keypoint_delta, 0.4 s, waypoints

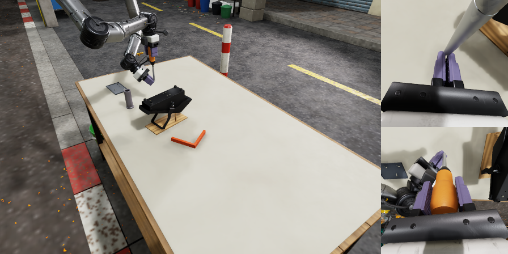R -216 484 1310, 0 100 0, 73 0 -68, 37. L -234 662 1315, 73 66 -15, -20 0 -98, 3. Base. Camera 788, 0 61 80, 100 0 0

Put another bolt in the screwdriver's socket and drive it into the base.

R500498500526501475472501525 L496500500496500476506500525
